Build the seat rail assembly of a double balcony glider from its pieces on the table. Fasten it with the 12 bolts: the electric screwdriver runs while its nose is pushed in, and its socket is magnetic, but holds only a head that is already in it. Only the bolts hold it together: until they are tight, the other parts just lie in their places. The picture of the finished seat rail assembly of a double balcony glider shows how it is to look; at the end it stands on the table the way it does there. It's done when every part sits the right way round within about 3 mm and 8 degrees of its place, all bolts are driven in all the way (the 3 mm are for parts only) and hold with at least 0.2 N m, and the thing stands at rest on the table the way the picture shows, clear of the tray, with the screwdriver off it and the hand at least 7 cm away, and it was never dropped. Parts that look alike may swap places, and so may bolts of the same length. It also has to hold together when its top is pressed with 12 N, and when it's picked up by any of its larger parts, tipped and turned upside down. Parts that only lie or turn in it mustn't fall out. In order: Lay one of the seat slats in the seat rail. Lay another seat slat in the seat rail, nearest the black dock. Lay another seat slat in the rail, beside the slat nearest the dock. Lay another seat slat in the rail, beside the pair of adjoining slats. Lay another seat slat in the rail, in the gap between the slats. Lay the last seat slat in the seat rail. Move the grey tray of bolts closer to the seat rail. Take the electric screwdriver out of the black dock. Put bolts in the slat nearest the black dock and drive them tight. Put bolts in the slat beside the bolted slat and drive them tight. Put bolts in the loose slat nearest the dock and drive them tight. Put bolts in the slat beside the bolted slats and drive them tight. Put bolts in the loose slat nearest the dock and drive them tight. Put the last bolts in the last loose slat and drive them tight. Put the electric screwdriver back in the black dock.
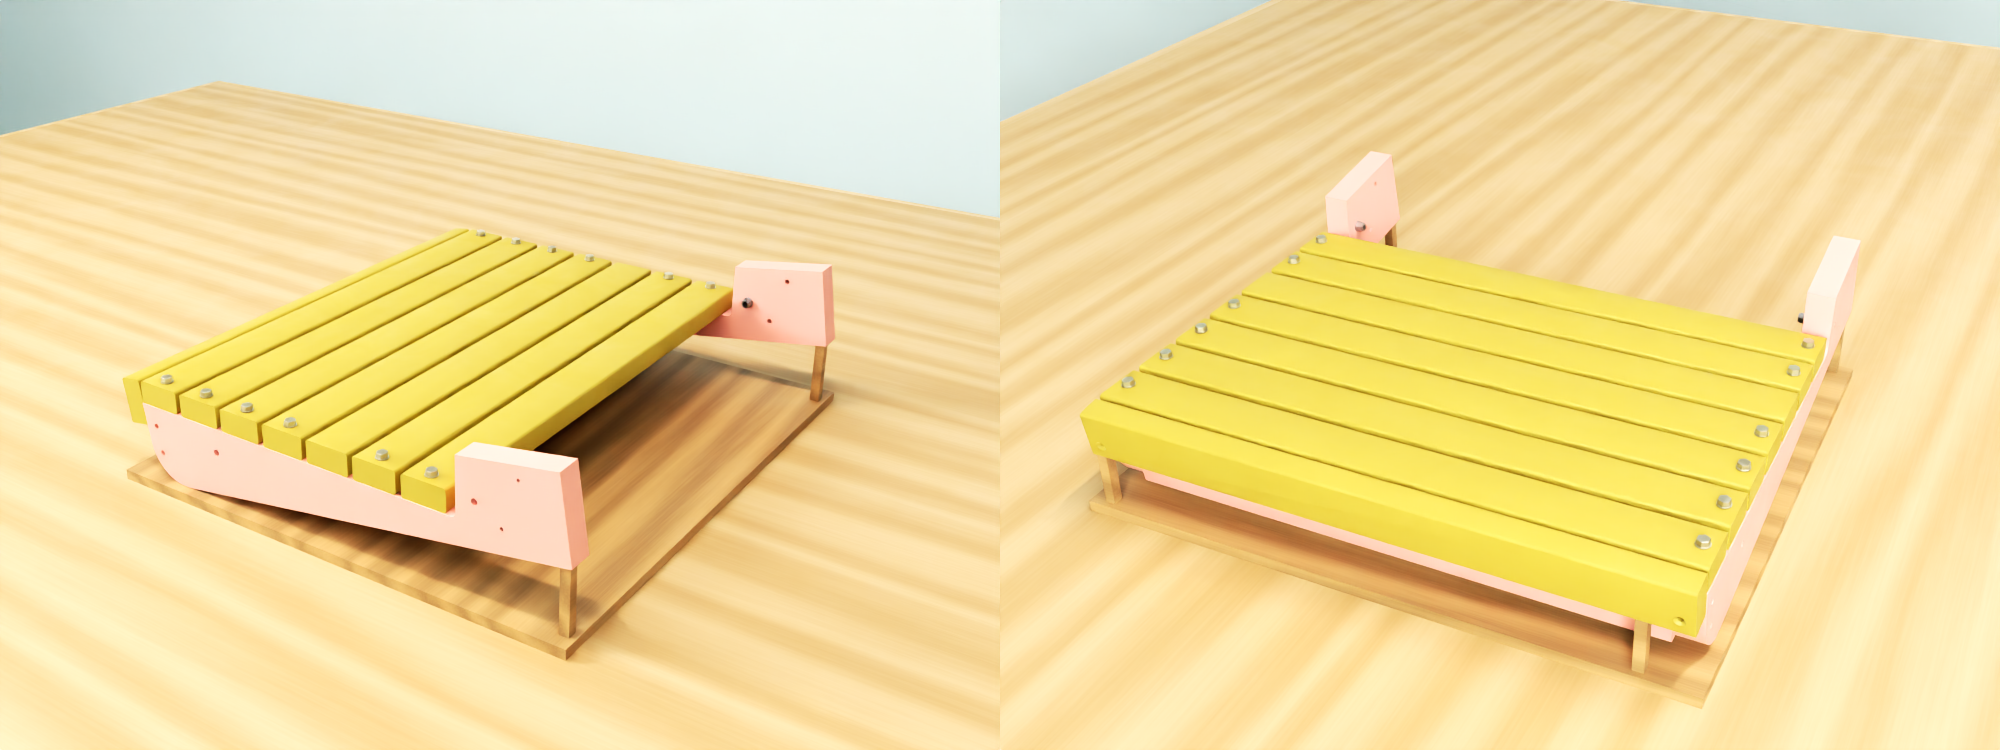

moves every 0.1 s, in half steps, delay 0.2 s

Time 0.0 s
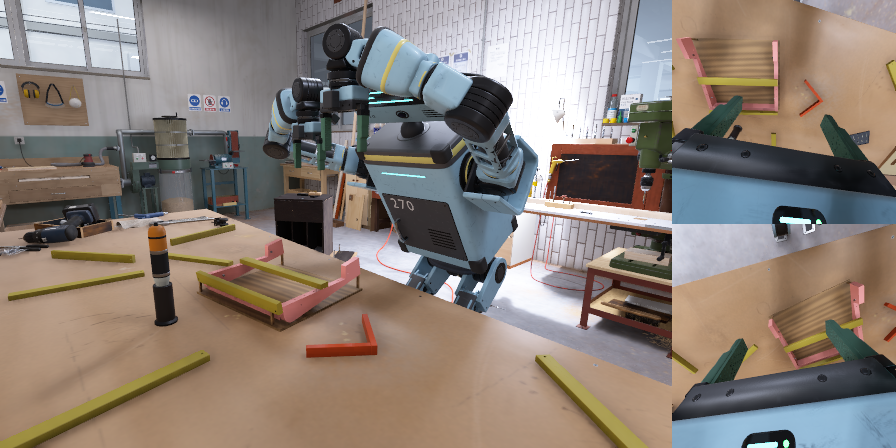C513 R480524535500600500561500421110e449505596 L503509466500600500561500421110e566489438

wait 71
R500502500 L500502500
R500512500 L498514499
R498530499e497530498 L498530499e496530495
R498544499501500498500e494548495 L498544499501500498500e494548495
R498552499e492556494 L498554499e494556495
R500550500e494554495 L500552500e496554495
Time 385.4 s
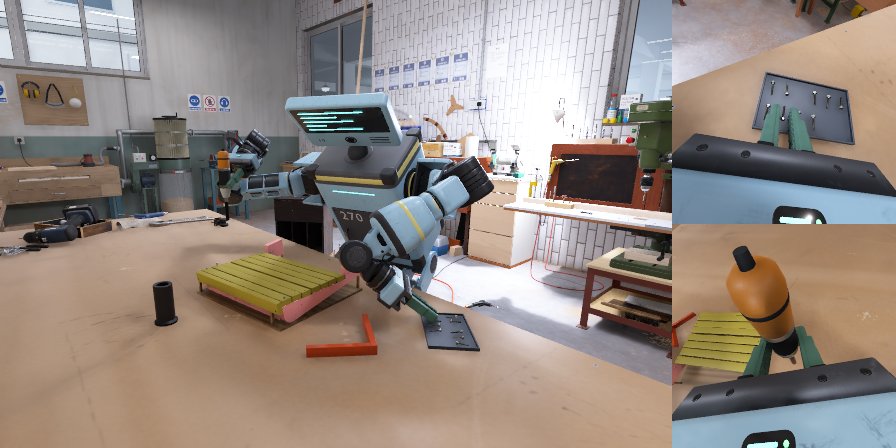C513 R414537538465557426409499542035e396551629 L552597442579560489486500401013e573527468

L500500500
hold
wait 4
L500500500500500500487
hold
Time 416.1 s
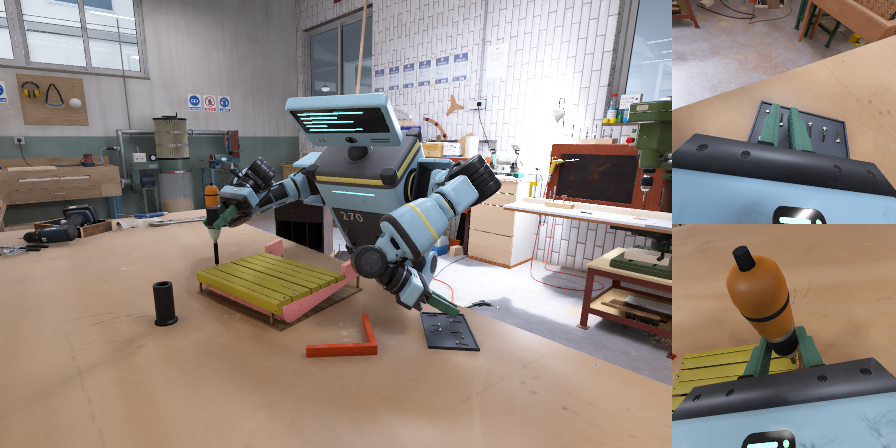C513 R418557491450556435421500561035e411565585 L563593440586550493492500400013e577527468

hold
hold
R500508497
hold
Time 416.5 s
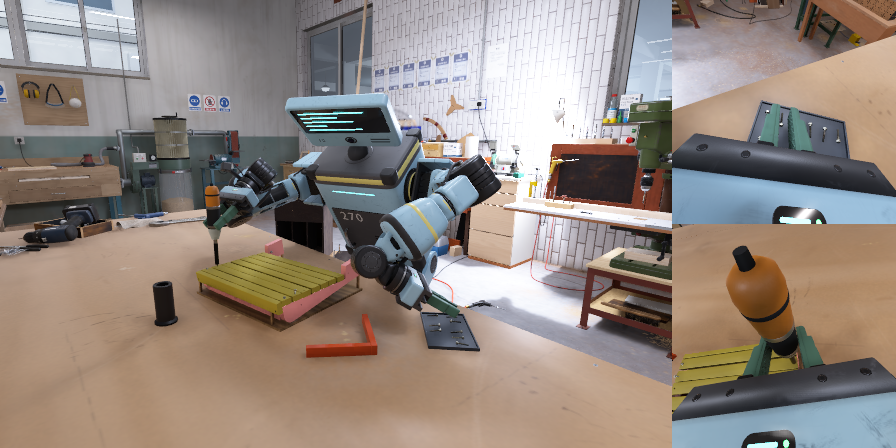C513 R418557491449556434421500561035e411565585 L563593440586550493492500400013e577527468

hold
hold
hold
hold
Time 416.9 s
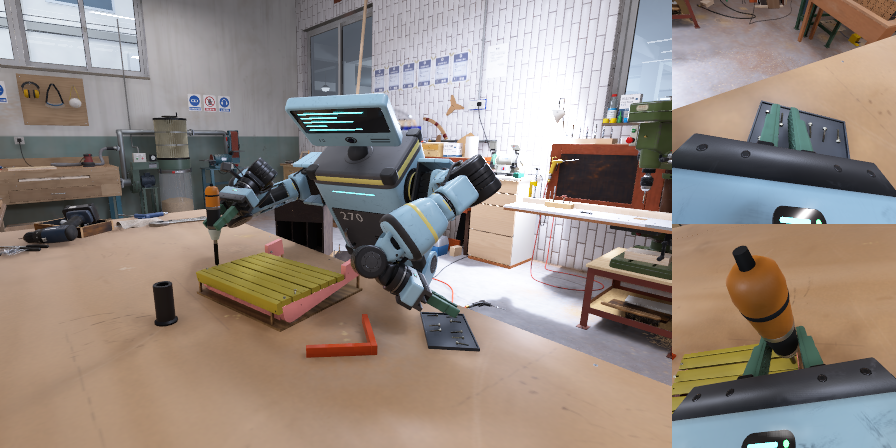C513 R418557491449556435421500561035e411565585 L563593440586550493492500400013e577526468

hold
hold
hold
Re511520496
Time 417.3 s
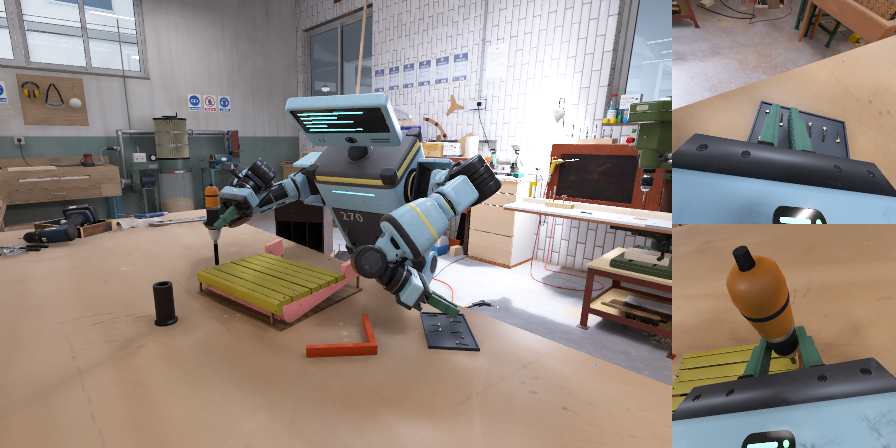C513 R418558491449556435421500561035e411565585 L563593440586550493492500400013e577526468

hold
hold
hold
R498500499
